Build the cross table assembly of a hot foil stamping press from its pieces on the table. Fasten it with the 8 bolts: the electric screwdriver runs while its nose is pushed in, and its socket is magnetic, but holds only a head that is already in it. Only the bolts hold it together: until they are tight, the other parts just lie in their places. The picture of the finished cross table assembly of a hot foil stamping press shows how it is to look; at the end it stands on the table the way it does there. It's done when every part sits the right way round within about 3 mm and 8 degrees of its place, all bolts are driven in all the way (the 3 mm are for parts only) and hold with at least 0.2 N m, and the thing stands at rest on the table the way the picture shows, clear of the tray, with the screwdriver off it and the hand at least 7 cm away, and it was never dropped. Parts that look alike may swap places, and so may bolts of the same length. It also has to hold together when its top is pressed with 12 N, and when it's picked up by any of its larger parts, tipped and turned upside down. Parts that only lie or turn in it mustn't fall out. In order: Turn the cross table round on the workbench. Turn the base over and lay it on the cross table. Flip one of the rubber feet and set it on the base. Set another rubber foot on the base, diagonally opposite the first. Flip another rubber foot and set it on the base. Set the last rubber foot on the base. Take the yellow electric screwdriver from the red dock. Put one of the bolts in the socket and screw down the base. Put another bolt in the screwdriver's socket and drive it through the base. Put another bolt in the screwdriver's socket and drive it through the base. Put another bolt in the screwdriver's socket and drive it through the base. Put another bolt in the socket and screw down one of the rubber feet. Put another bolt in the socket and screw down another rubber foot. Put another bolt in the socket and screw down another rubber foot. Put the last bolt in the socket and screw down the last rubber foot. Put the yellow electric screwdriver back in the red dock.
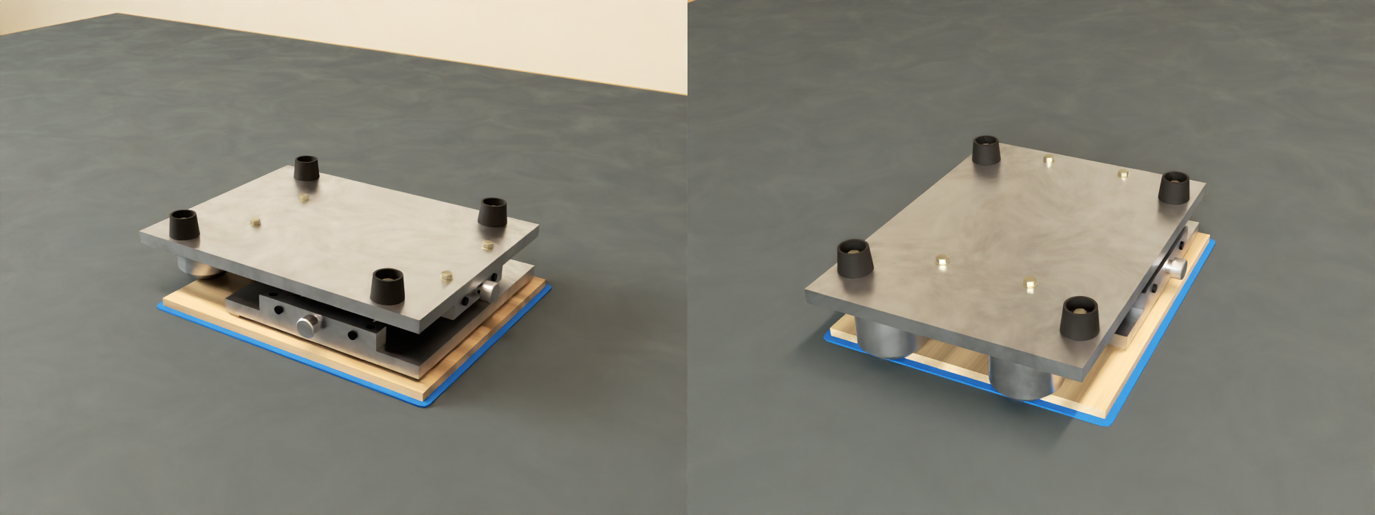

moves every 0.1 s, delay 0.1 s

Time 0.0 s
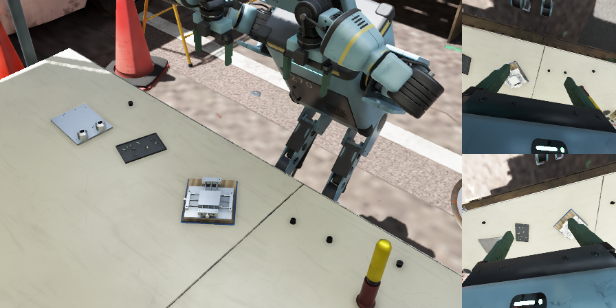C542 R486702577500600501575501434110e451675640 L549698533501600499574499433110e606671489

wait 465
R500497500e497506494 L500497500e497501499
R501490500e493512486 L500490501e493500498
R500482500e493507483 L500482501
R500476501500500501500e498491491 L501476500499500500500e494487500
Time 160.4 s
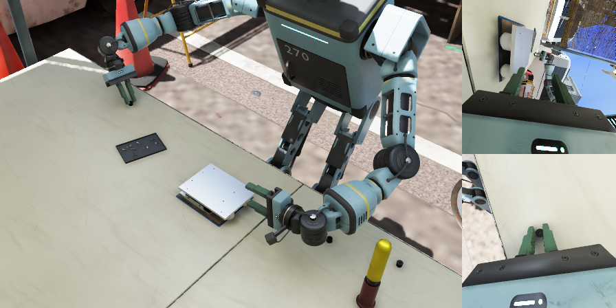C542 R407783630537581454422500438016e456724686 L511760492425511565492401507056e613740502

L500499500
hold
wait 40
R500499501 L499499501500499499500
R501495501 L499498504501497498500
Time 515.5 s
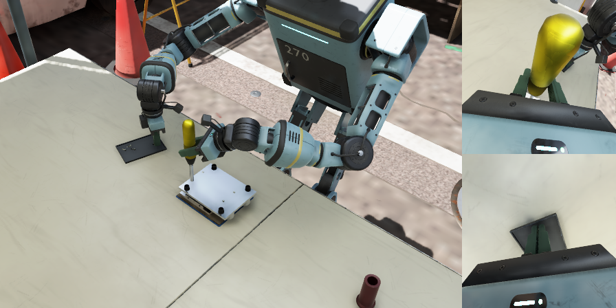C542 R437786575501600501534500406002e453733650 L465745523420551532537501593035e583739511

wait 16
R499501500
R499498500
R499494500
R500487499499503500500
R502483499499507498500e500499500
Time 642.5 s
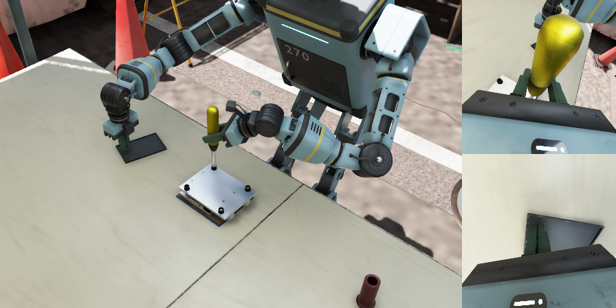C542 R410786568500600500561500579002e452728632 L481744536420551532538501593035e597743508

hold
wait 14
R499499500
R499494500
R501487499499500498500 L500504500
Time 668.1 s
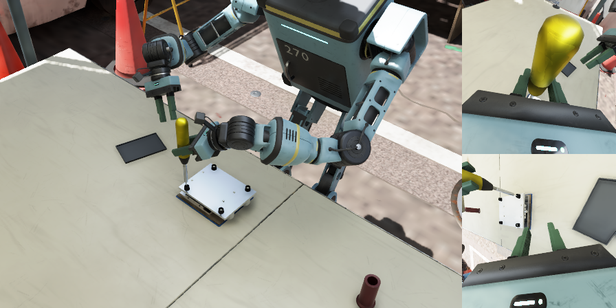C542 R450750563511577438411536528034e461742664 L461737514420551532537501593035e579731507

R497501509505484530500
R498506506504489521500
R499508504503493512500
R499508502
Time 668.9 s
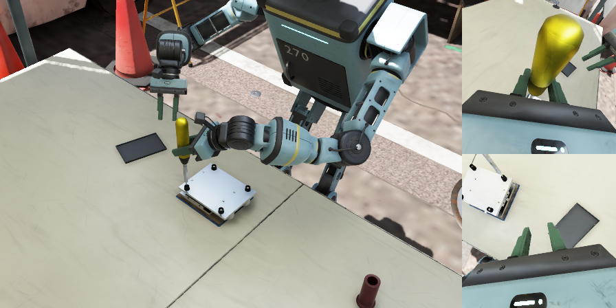C542 R449753566495582443401501511034e459739668 L461737514420551532537501593035e579731507

R500500500
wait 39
L501501500
L501503500
L500505500
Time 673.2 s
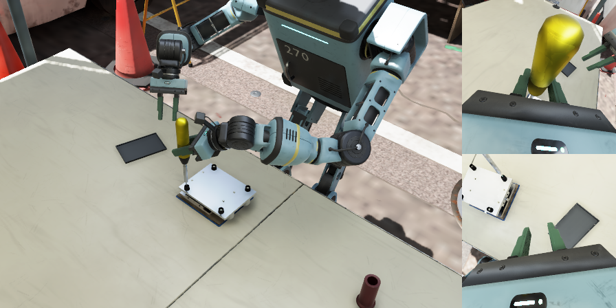C542 R449753566495582443401501511034e459739668 L461737514420551532537501593035e579731507

L500504500
L500503500
L500503500
L501503500
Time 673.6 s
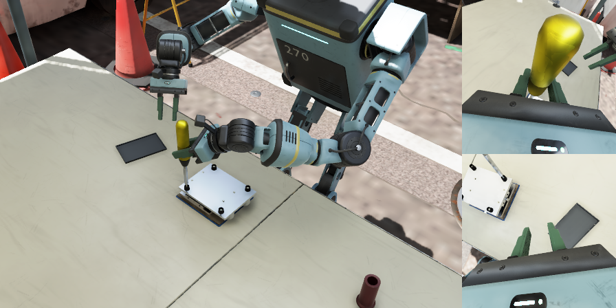C542 R449753566495582443401501511034e459739668 L461739514420551532537501593035e580732508

L501505501
R500500500 L501507501
L500507500
hold
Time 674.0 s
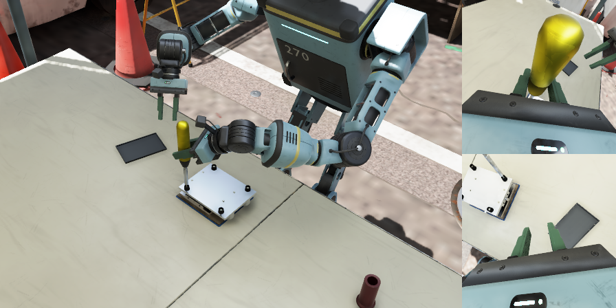C542 R449753566495582443401501511034e459739668 L462740514419550531537502593035e580732508

hold
hold
hold
hold
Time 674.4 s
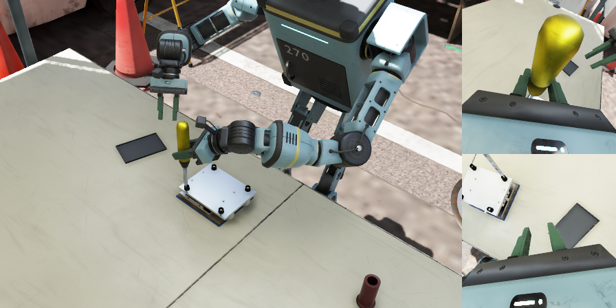C542 R449753566495582443401501511034e459739668 L461740514419550531537502593035e580732508

hold
hold
hold
hold
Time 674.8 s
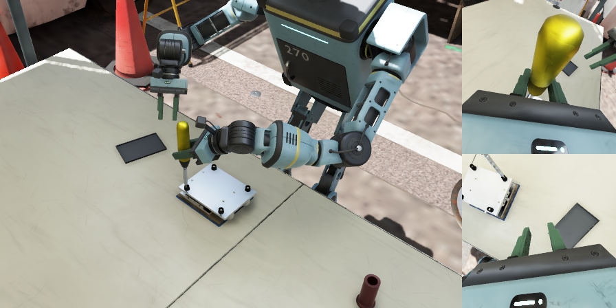C542 R449753566495582443401501511034e459739668 L461740514419550532537501593035e580733508

hold
L501506500
hold
hold
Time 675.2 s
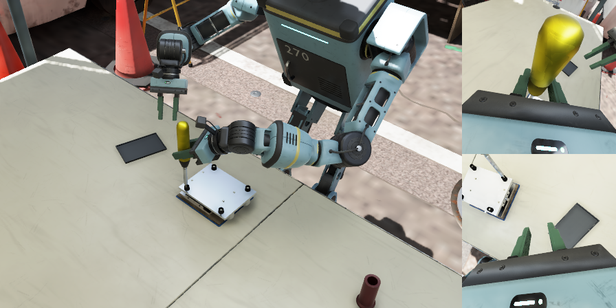C542 R449753566495582443401501511034e459739668 L461740514419549532537501593035e580733508

hold
hold
hold
hold
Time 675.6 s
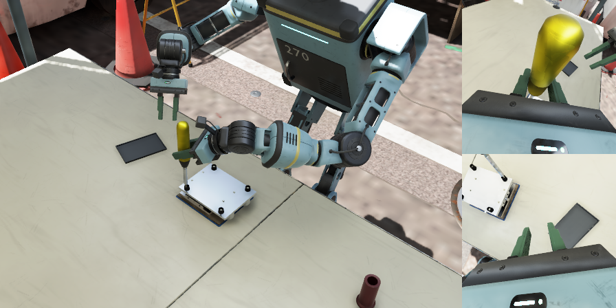C542 R449753566495582443401501511034e459739668 L461740514419549531537501593035e580733508

hold
hold
hold
hold
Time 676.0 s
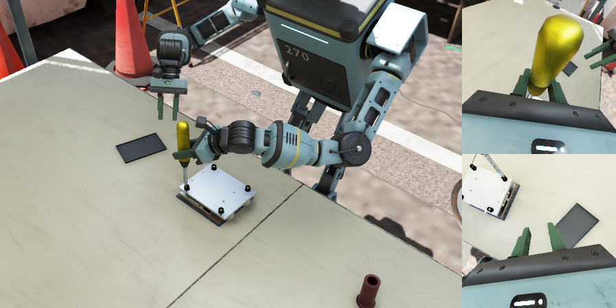C542 R449753566495582443401501511034e459739668 L461740514419549532537501593035e580733508

hold
hold
hold
hold
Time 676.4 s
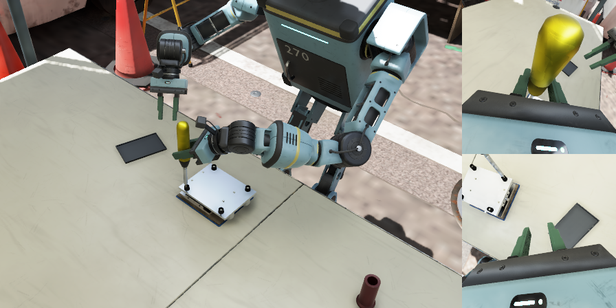C542 R449753566495582443401501511034e459739668 L461740514419549532537501593035e580733508

hold
hold
hold
hold
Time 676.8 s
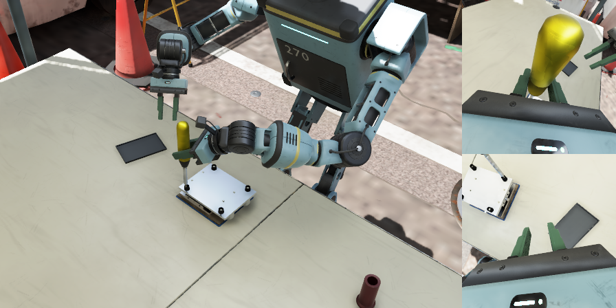C542 R449753566495582443401501511034e459739668 L461740514419549532537501593035e580733508

hold
hold
hold
hold
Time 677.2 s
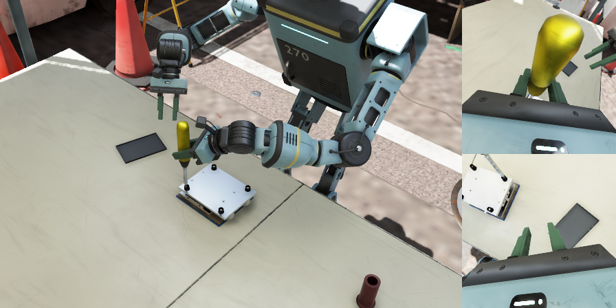C542 R449753566495582443401501511034e459739668 L461740514419549532537501593035e580733508

hold
hold
hold
hold
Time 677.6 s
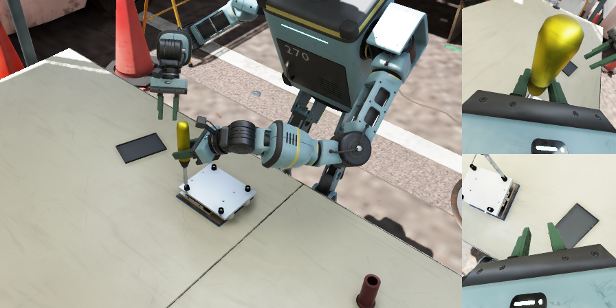C542 R449753566495582443401501511034e459739668 L461740514419549532537501593035e580733508

hold
hold
hold
hold
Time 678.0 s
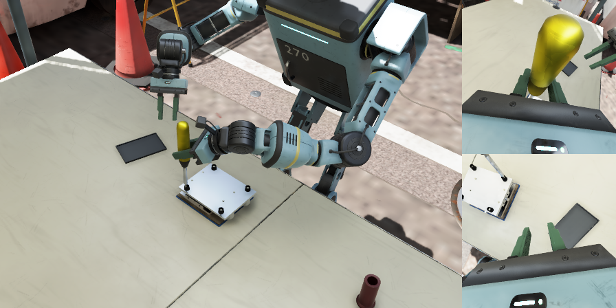C542 R449753566495582443401501511034e459739668 L461740514419549532537501593035e580733508

L501505500
L501502499
L501499499
L500498499
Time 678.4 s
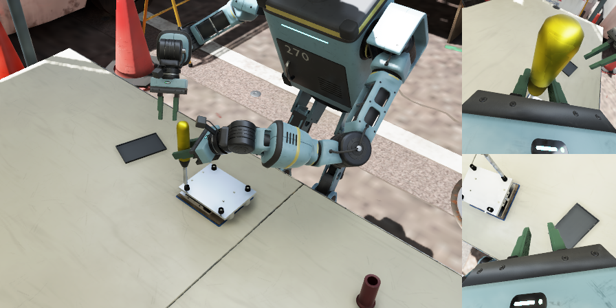C542 R449753566495582443401501511034e459739668 L461740514419549532537501593035e580733508

L500498499
L501497498
L501498498
L501499499
